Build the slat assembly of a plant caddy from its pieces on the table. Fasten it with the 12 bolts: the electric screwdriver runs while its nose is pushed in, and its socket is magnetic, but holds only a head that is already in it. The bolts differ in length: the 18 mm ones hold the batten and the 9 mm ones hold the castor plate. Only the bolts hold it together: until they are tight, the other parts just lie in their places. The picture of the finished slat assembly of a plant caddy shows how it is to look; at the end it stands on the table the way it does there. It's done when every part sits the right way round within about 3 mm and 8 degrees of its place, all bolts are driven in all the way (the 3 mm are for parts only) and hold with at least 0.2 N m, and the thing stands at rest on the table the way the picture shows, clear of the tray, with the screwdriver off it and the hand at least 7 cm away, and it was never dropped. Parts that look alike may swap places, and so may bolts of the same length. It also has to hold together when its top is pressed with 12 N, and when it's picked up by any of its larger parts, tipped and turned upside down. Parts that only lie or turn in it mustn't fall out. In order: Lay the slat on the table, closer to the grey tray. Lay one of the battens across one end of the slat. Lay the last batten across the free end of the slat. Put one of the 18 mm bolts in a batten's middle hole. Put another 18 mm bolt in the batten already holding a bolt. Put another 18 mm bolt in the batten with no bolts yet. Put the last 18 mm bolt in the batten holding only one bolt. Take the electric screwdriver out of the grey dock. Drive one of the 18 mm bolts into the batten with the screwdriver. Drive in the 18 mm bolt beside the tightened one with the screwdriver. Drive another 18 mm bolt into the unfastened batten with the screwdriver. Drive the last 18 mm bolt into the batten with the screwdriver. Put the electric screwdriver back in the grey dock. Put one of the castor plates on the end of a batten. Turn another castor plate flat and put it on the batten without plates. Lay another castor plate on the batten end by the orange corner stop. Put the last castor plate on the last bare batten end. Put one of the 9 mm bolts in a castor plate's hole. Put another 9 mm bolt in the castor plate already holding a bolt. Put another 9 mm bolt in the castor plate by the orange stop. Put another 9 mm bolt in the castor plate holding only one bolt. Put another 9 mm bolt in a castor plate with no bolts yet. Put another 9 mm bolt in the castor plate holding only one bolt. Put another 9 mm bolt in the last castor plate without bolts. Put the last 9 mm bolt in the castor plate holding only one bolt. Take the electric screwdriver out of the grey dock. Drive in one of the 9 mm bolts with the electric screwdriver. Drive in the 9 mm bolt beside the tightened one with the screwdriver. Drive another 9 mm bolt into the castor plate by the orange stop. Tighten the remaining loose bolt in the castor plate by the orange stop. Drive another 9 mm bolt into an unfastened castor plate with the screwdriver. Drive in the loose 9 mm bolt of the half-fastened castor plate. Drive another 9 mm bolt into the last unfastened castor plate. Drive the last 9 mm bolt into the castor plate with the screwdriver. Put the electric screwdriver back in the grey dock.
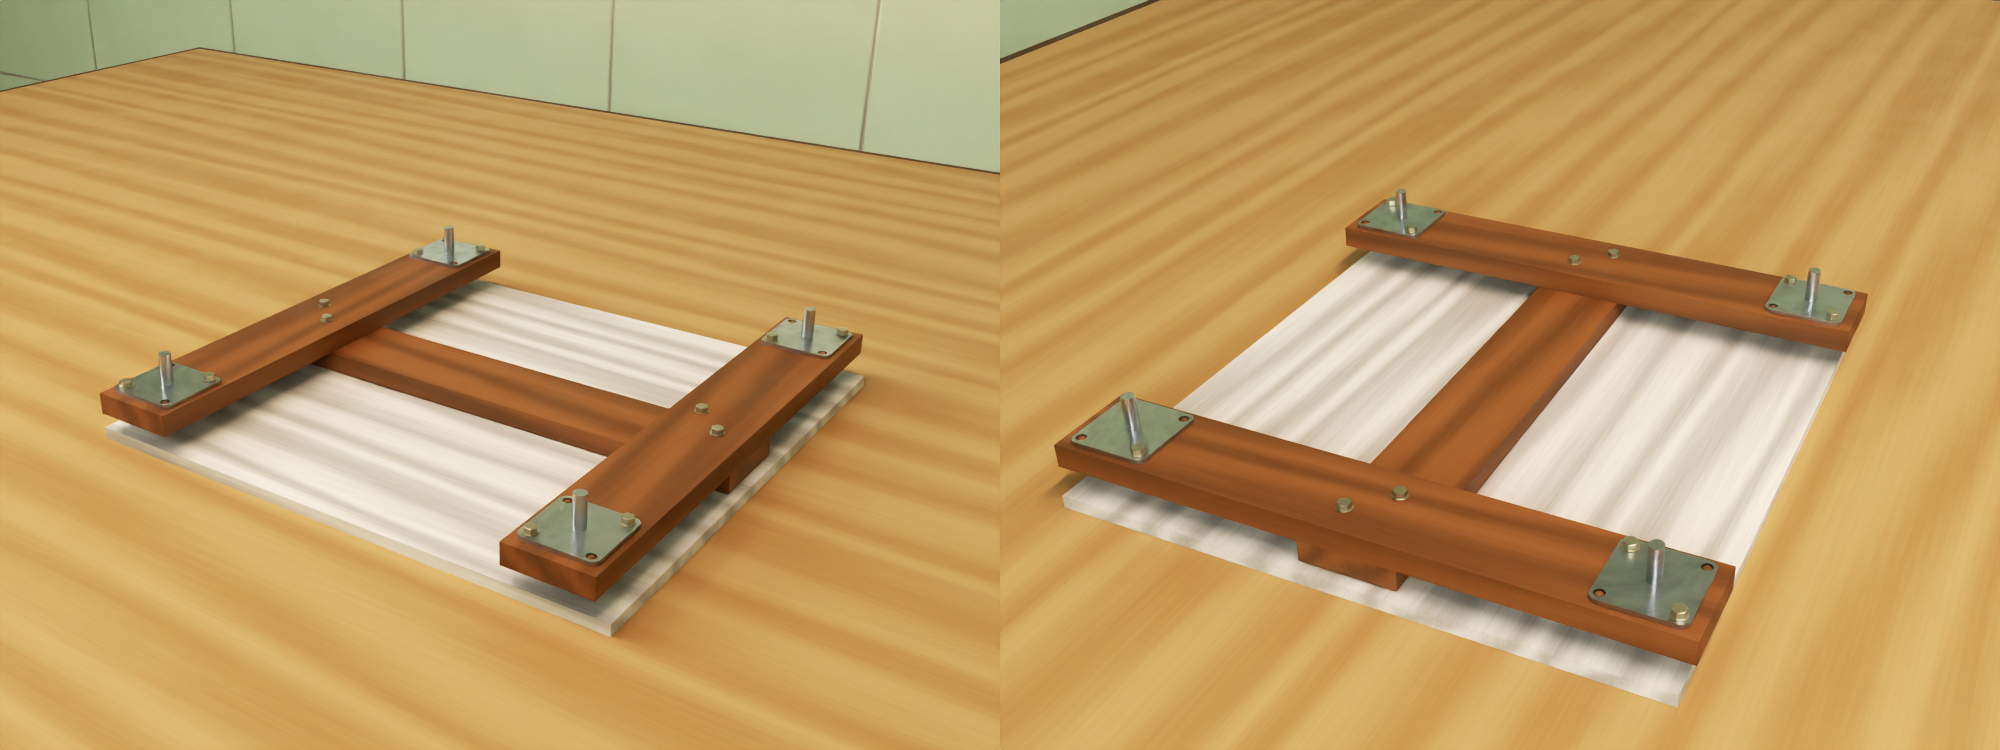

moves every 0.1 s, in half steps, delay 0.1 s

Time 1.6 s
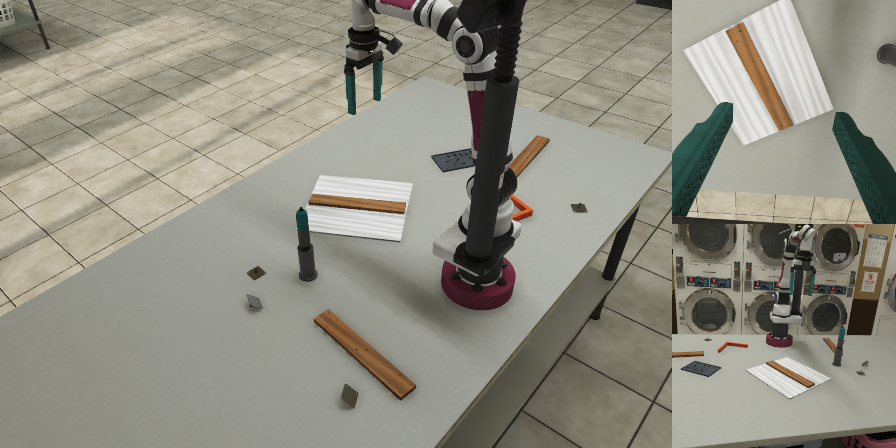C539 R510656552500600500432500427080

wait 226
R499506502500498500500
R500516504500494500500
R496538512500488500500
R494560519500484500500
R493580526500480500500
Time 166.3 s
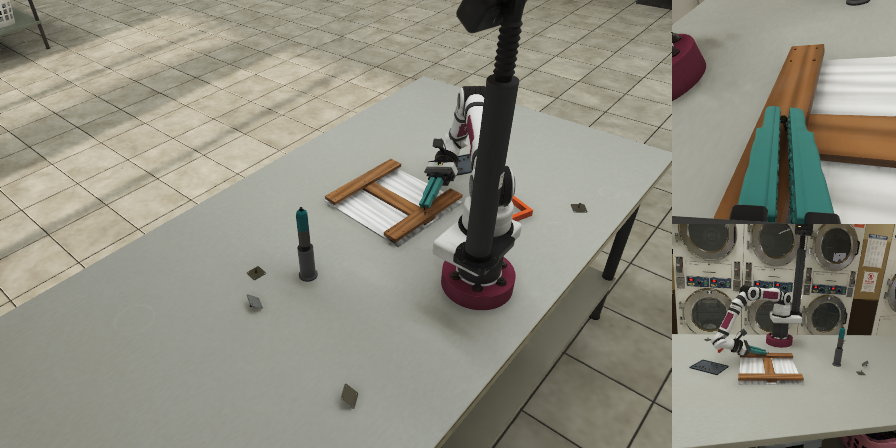C539 R550736557454532417421529555006

hold
hold
hold
hold
hold
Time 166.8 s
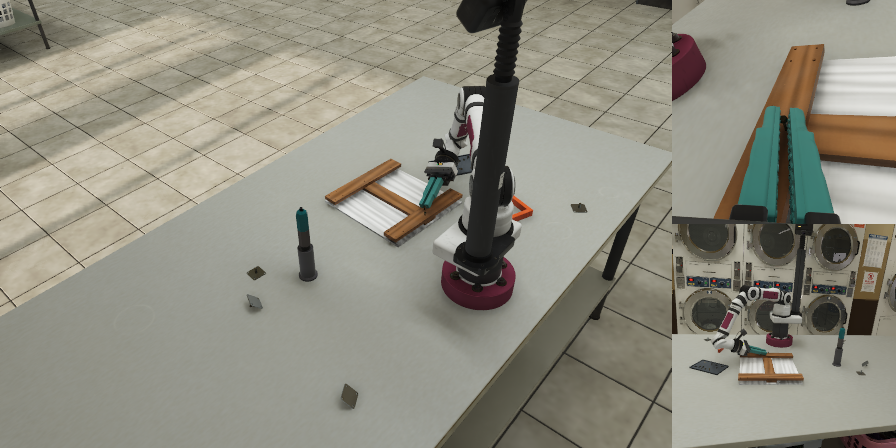C539 R550736557454532417421529555006

hold
hold
hold
hold
hold
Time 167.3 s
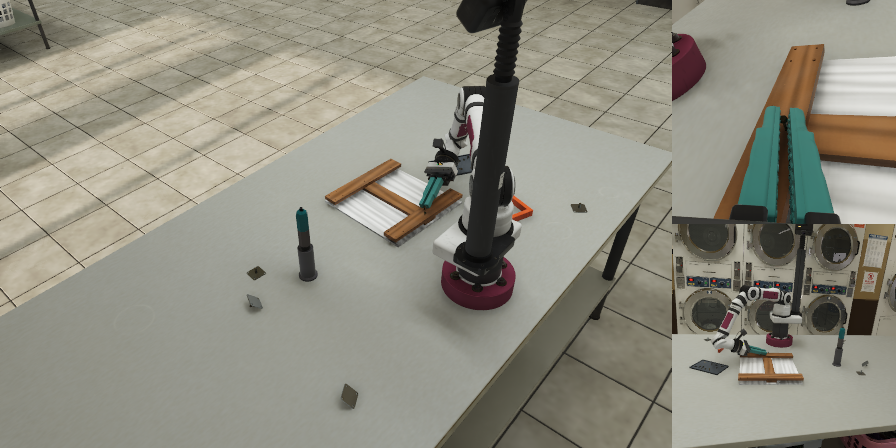C539 R550736557454532417421529555006

hold
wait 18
R500502500500500500514
R500502500500500500504
R500500500
R500496500
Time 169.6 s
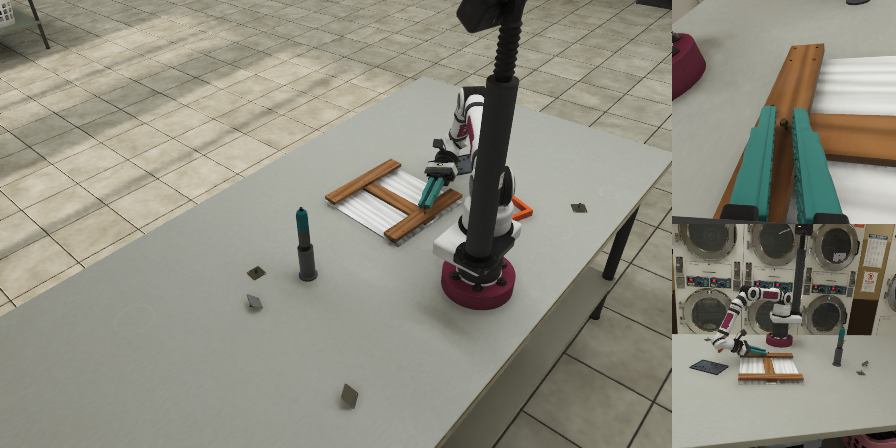C539 R550737557454532417421529555012

R502494501
R504488509502500501500
R508478518507500504500
R514476537521500507500
R520480556536498513500
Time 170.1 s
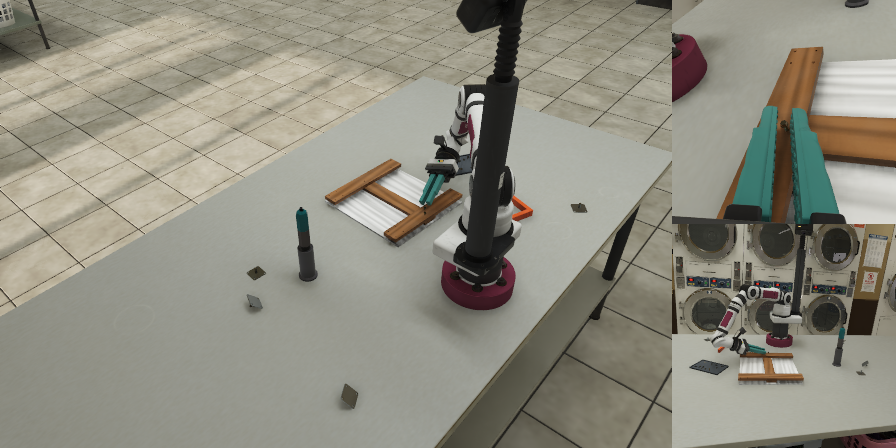C539 R551734559454533418421527555010

R522488569550494516500
R522492576561490517504
R523496579565486515500
R526500578568482509500
R529502577568478505497
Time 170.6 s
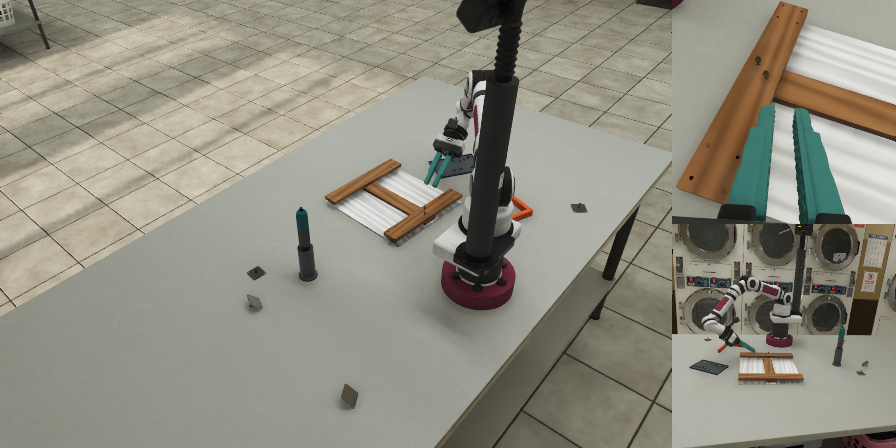C539 R556730576452560436416491554014

R530504578566476500500
R532504579564472496500
R534506580562470490500
R537508579560466485500
R537510579560462482500
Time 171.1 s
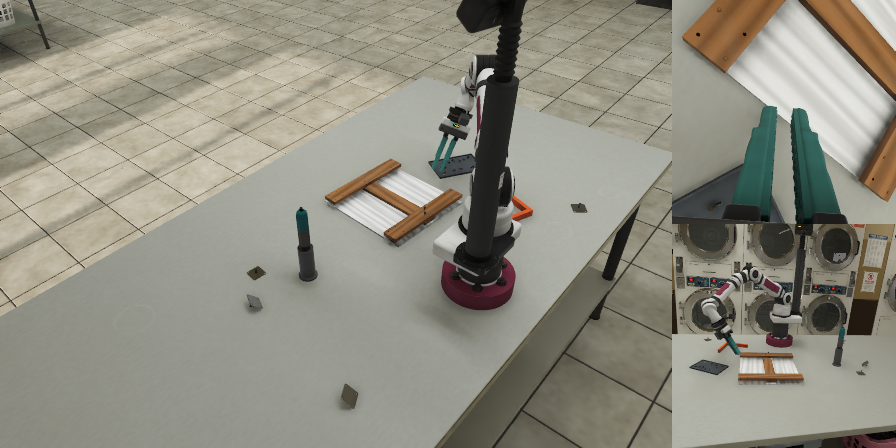C539 R564731596464588469407469521011

R538512580554460479500
R542512582550456475500
R542510577544458474500
R538510568536460476500
R528508549524470481500
